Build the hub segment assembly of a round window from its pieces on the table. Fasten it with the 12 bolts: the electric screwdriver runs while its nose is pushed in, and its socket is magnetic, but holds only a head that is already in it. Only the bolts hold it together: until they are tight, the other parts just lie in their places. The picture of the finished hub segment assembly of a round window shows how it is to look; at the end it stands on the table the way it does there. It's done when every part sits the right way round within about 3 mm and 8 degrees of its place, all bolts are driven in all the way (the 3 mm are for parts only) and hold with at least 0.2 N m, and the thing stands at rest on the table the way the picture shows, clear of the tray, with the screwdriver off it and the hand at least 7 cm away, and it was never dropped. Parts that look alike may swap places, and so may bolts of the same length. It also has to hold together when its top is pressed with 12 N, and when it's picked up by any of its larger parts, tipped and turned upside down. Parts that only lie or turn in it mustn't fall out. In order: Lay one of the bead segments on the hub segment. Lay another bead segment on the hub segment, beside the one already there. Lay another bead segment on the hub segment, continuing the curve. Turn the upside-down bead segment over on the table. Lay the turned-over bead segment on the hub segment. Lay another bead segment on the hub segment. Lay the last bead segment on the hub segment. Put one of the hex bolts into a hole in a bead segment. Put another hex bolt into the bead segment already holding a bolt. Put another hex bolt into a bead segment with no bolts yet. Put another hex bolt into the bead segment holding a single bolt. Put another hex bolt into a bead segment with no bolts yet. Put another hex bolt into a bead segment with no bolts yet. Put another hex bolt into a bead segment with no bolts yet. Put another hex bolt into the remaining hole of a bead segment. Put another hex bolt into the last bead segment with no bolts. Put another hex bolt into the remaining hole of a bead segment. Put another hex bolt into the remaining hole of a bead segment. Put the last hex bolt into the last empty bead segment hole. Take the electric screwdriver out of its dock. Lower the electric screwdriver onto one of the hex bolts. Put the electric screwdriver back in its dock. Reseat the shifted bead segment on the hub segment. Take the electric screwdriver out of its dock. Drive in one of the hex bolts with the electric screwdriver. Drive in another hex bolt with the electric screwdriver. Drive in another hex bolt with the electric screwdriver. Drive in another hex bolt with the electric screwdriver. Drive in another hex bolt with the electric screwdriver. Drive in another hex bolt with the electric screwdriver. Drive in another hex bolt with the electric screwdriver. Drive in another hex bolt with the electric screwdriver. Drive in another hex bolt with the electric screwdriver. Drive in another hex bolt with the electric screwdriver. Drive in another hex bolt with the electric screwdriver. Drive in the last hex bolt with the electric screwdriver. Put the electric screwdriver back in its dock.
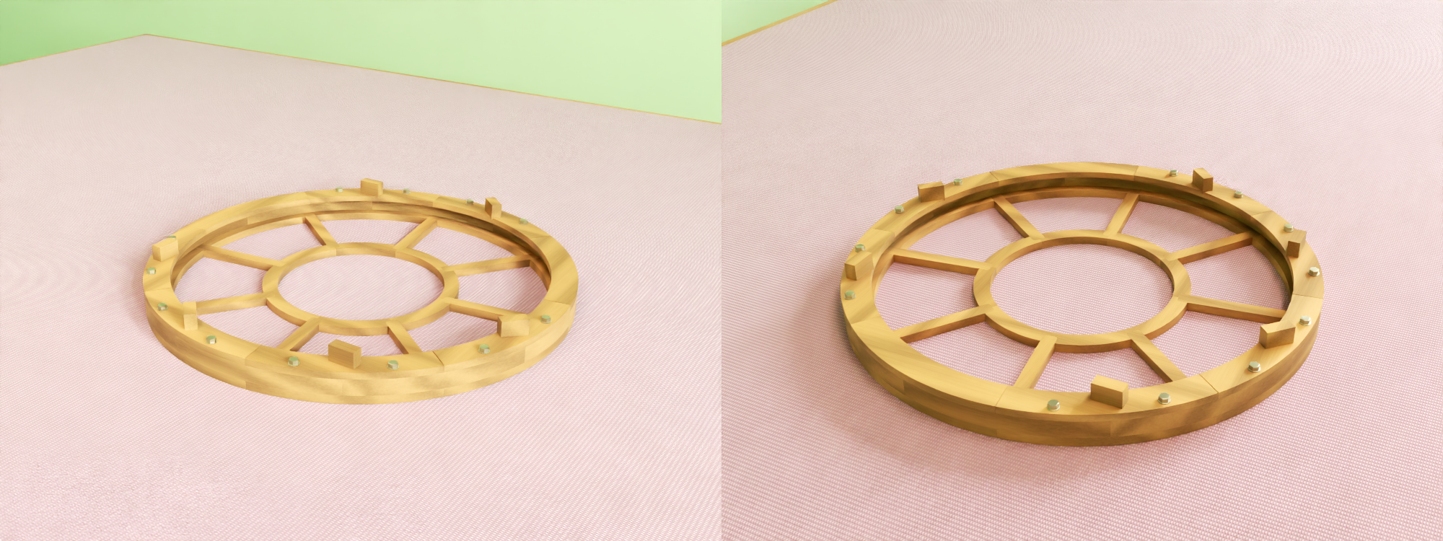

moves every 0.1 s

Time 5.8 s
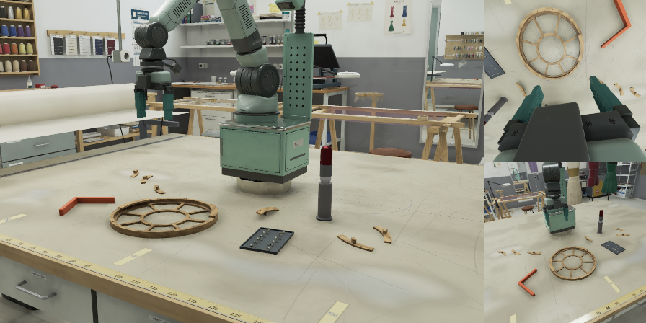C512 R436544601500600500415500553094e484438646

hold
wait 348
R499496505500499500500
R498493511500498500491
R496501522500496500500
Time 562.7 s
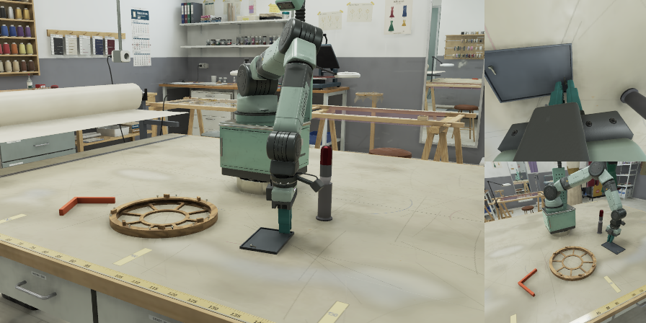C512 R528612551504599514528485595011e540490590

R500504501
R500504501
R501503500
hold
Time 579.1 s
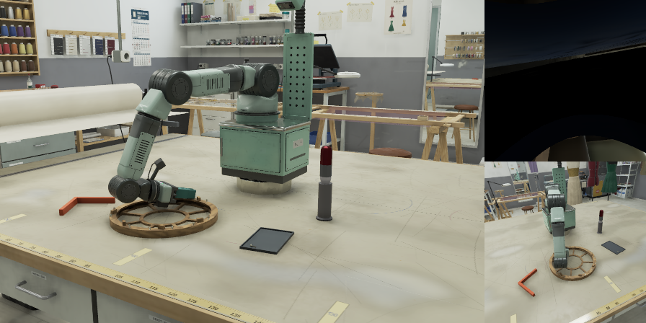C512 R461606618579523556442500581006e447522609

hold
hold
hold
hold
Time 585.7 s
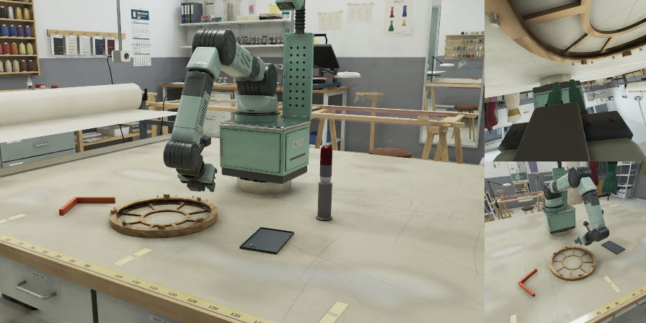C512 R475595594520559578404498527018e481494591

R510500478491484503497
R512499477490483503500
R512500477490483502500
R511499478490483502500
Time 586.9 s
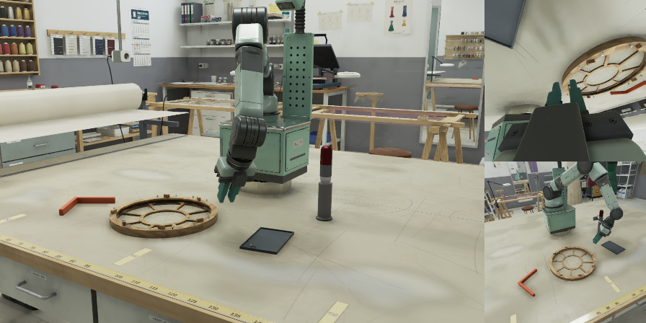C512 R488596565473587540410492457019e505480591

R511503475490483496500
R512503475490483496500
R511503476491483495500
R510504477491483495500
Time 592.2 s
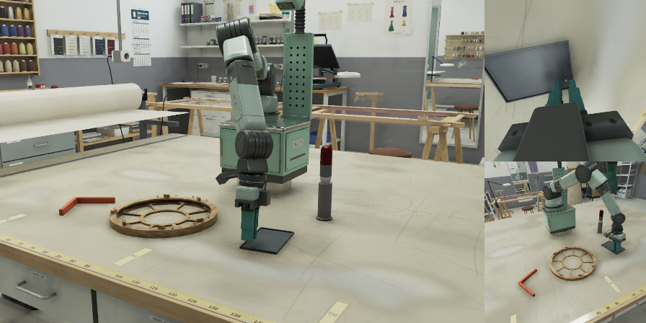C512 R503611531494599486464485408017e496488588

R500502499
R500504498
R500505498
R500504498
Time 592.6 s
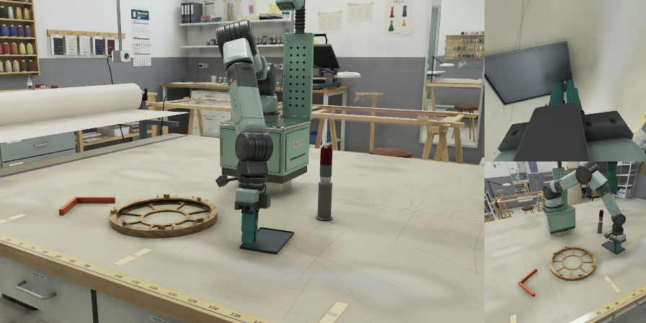C512 R503612530495599486464485408011e496490588

R500504499
R499504499
R500503499
R500503500
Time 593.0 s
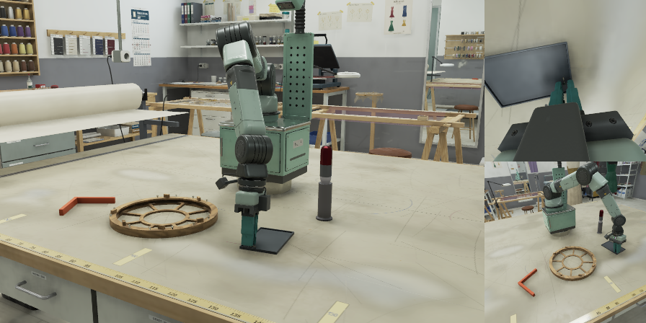C512 R503613530495599486464485408011e496491587

hold
R500502500
hold
R500501500500500500489
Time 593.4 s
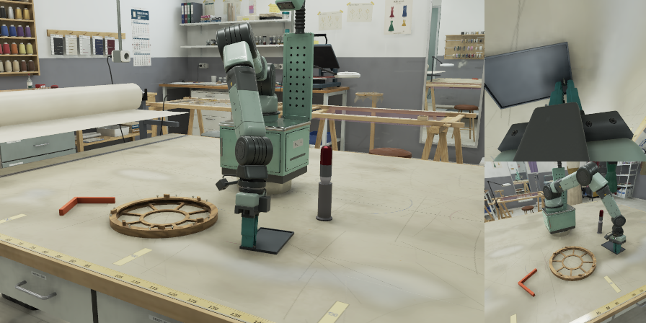C512 R503614530494599486464485408011e496492587

hold
hold
hold
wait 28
R499494500501499500500
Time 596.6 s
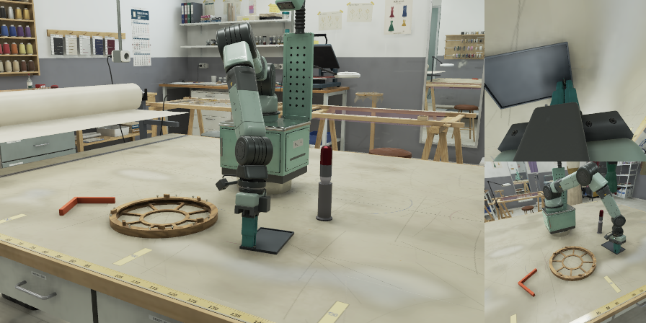C512 R503614530494599486464485408006e496492587

R498485501501499501500
R491477502502497505500
R483473505504494510500
R477474507506492514500
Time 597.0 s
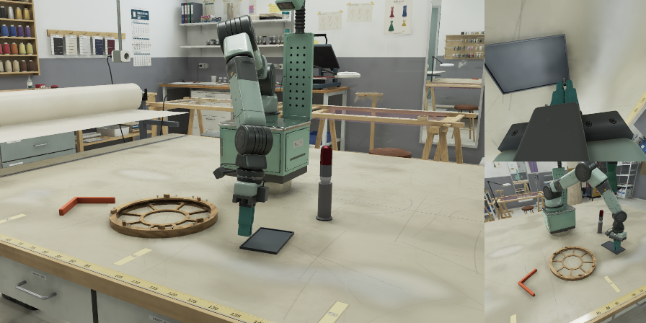C512 R500606531488599489470486406006e497486589

R474479508506492516500
R472485508505492516500
R472488508505491516500
R472490508504491516500
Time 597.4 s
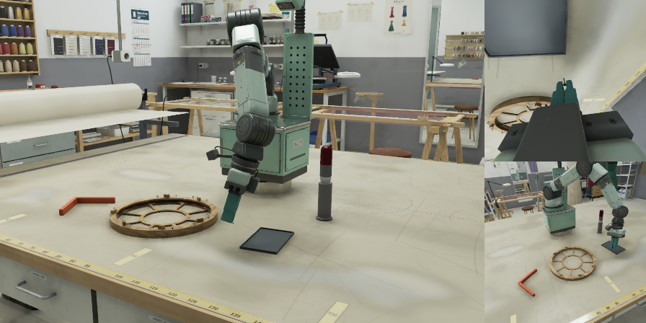C512 R488599534468594494485488402006e503481590

R473491508504491516500
R473492509503491517500
R473493509502491517500
R472494509502490516500
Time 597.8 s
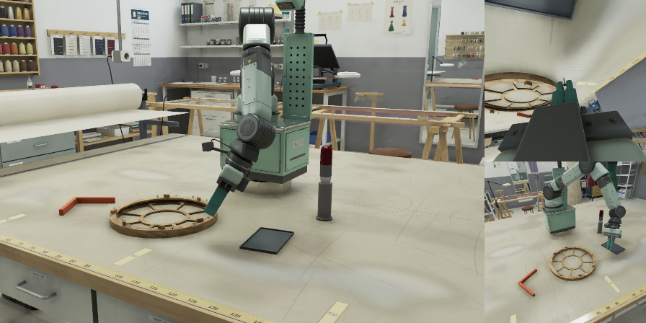C512 R477595538447585492500491400006e511480590

R471495509501490516500
R471496510500490516500
R470496511500490517500
R469497511499490516500e526513497
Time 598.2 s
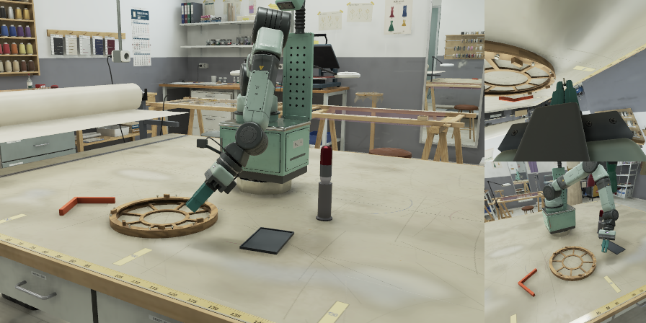C512 R465593542431571484517494402006e521482590

R468498511498489516500
R466498511498489515500
R465499511498489515500
R464500512497489514500
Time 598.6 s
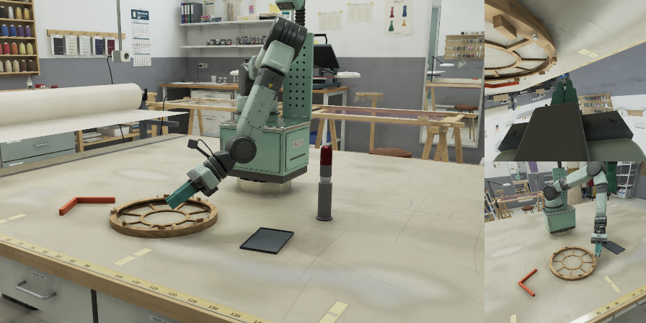C512 R451593547421554471533497406006e529490588

R462501512495488514500
R461501512495487513500
R458503515495486512500
R457505517494485510500
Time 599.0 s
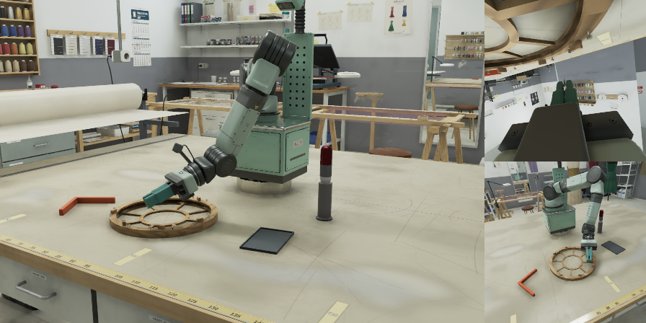C512 R434593552419536454549499413006e520500583

R454508518494485509500
R459513516496487507500
R465518514497489505500
R476519510498492503500
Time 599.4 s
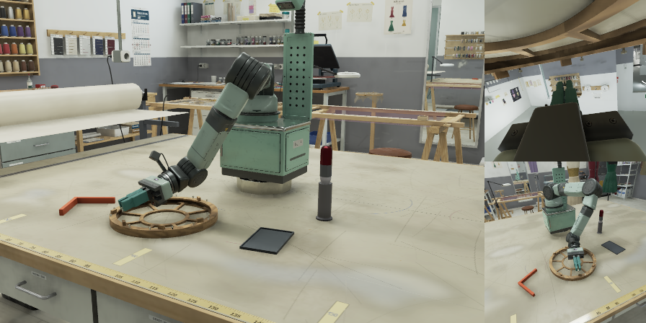C512 R417598559426524437565500424006e501515582

R487517505499495501500
R494512501
R498505500
hold
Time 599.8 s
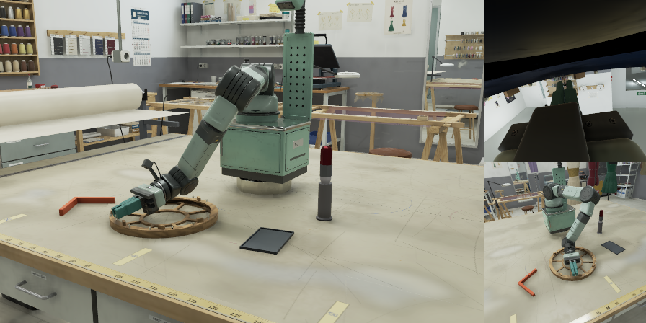C512 R413604560429523433568500427006e497522582

hold
hold
R500500500
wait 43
R500501500
R499502500
R499503500
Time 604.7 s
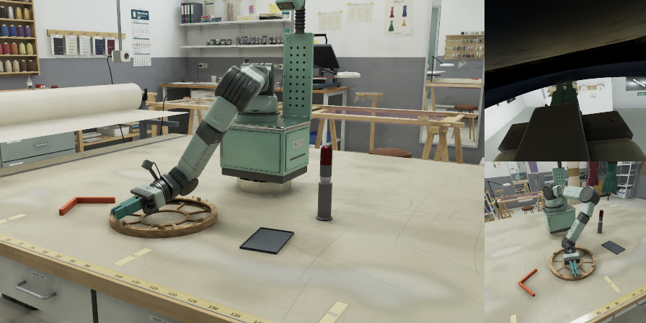C512 R413604561429523434568500427006e497522582

R500503500
R500502500
R500501500
R500501500
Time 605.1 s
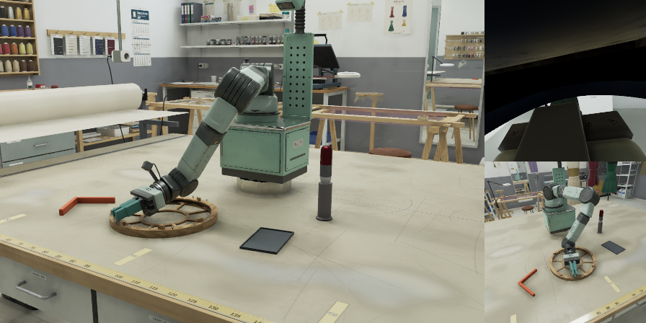C512 R413605561429523434568500427006e496523582

hold
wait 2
R500501500
hold
hold
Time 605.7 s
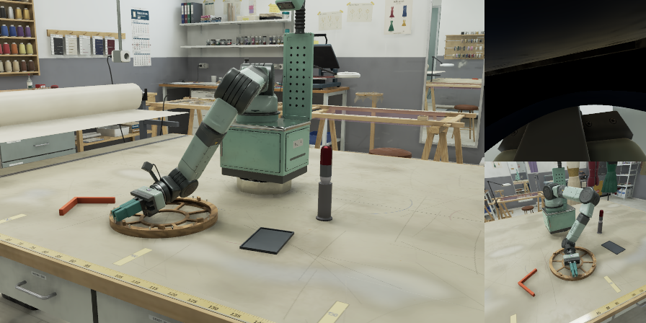C512 R413605561429523434568500427006e496523582

hold
hold
hold
hold
R500501500
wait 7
R501501500
hold
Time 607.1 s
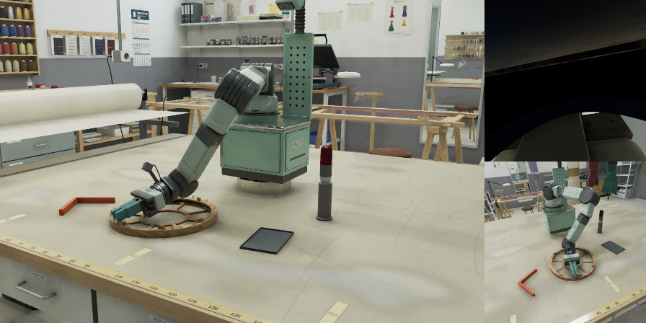C512 R413606561429523434568500427006e496524582

hold
hold
hold
hold
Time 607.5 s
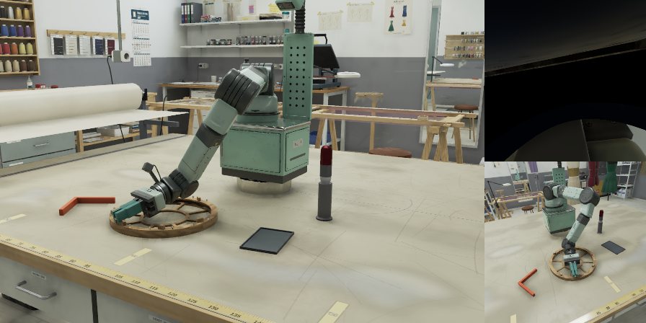C512 R413606561429523434568500427006e496524582

hold
hold
hold
hold
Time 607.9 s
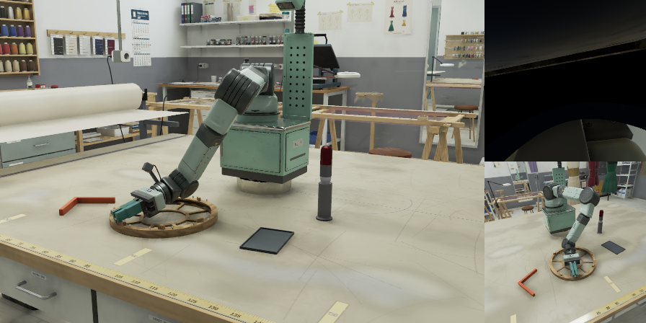C512 R413606561429523434568500427006e496524582

hold
hold
hold
hold
